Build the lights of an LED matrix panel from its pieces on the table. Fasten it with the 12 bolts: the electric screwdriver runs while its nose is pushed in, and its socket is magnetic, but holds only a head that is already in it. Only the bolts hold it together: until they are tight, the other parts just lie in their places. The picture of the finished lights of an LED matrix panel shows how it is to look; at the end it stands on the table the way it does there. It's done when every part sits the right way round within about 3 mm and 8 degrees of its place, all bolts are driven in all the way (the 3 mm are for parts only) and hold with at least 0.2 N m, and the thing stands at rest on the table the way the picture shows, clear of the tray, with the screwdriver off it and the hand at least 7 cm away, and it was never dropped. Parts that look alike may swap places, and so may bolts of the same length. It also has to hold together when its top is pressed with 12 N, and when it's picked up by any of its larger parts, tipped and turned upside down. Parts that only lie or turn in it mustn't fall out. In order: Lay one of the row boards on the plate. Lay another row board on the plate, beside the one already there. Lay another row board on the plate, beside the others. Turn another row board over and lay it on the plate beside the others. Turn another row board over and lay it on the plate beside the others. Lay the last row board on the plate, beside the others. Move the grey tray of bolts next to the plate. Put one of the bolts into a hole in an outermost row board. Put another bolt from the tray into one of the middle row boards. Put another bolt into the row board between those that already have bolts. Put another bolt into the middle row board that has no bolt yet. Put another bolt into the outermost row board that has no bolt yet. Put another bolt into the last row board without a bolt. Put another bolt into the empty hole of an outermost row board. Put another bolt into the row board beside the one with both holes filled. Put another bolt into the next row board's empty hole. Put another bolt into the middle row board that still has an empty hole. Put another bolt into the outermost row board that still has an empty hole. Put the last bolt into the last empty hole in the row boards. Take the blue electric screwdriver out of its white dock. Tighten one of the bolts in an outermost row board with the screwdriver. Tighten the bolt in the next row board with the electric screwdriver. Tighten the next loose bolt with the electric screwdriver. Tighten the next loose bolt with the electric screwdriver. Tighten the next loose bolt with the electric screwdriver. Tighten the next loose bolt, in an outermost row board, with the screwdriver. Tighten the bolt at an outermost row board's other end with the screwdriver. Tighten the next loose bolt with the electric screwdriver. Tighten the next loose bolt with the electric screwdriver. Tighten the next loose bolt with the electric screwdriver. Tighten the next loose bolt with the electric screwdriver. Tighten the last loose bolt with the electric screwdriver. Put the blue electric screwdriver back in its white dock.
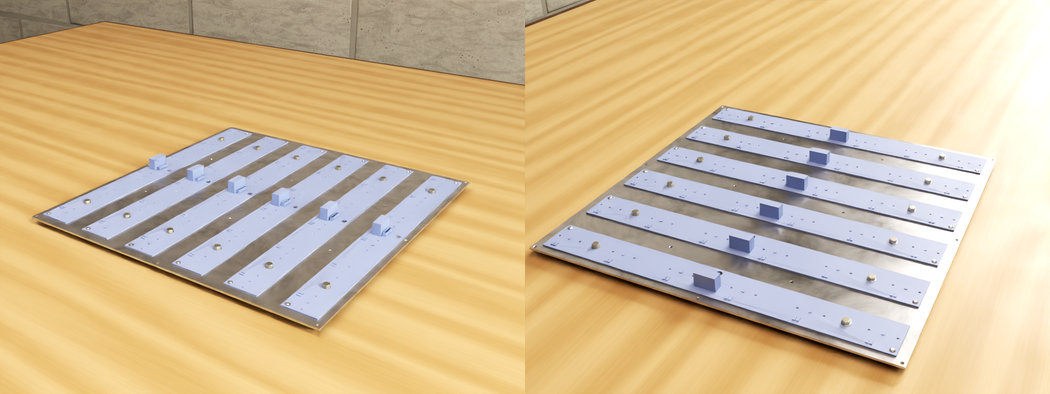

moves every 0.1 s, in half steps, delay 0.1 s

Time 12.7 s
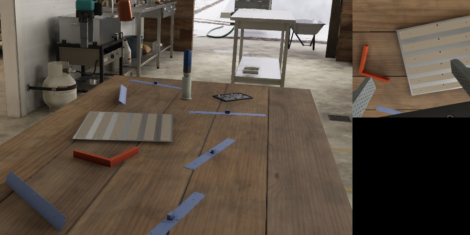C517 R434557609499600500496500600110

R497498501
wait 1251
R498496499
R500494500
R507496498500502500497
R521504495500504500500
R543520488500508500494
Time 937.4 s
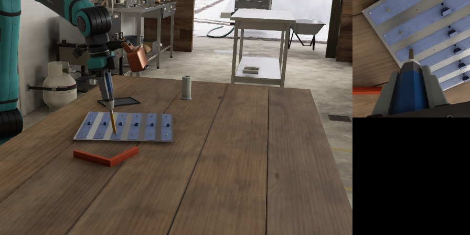C517 R450596607517599504521493597031

R503496503
R503496503
R502496505501500498500
hold
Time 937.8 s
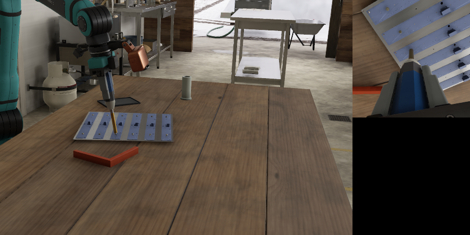C517 R450596608516599504521493597031

R503496503500500500500
R509496503498500506500
R514494503498500512500
R518494504496500518500
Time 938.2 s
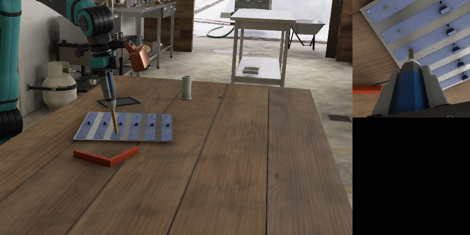C517 R451596608516599504521493597031

R519494505497500520500
R518496504497500520500
R516496504497500518500
R511498504
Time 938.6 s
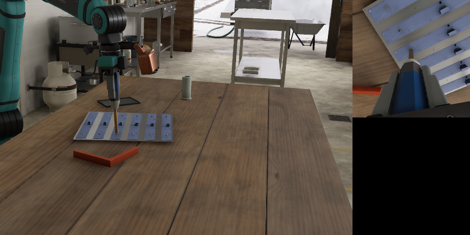C517 R454596608504600502522497598031

R506500502
R501504503499500502500
R499506502
R498506499
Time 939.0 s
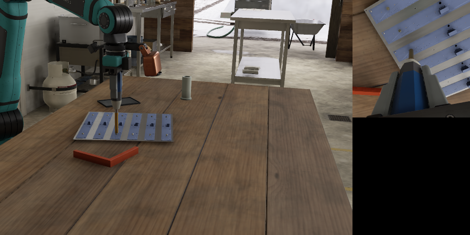C517 R456596609500600501522499598031

hold
R496504500
hold
R496504505
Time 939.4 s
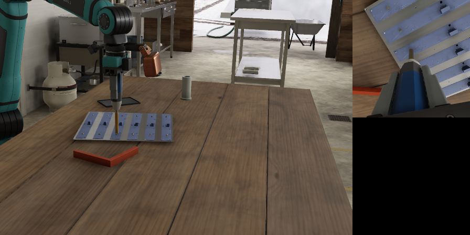C517 R456597608500600501522499598031

hold
R499506504
R499506504
R499506504
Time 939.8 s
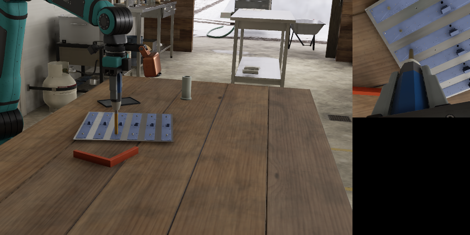C517 R455597608500600500522500598031

R499504504
hold
R499506504
hold
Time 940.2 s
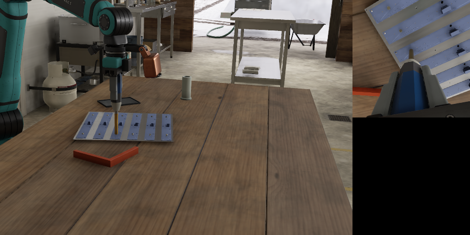C517 R456597608500600500522500598031

R499506504
R499506504
R498506506
R499508504
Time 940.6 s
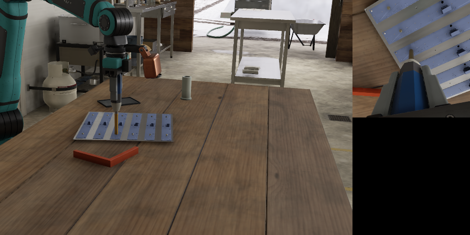C517 R456598608500600500522500598031

hold
hold
hold
hold
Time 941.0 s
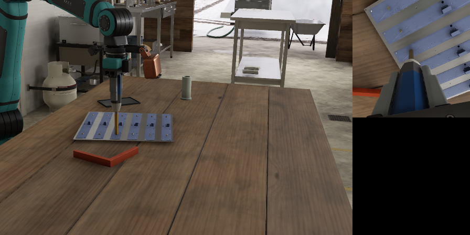C517 R456598608500600500522500598031

hold
hold
hold
hold
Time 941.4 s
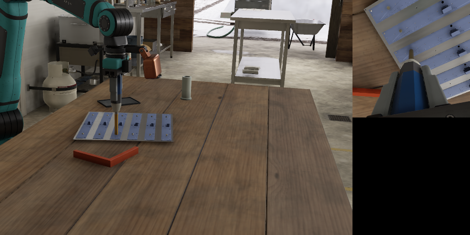C517 R456598608500600500522500598031

hold
hold
hold
hold
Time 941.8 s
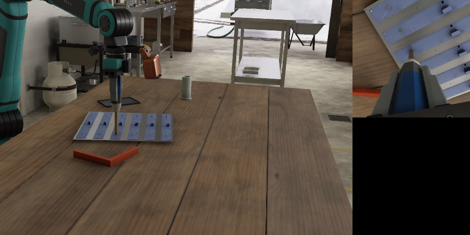C517 R456598608500600500522500598031

hold
hold
hold
hold
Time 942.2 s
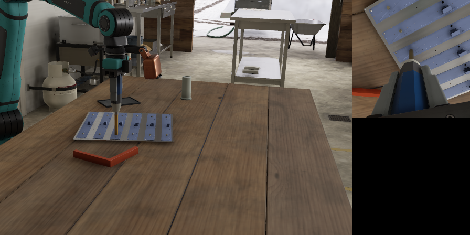C517 R456598608500600500522500598031

R498504506
hold
hold
R499504504
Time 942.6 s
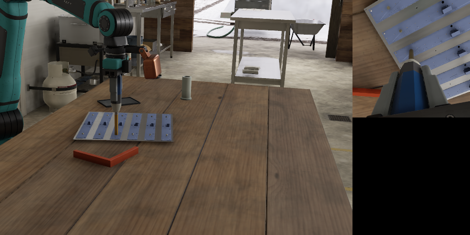C517 R456598608500600500521500598031

hold
hold
hold
hold
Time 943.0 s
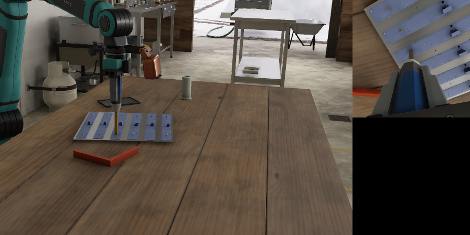C517 R456598608500600500522500598031

hold
hold
hold
hold
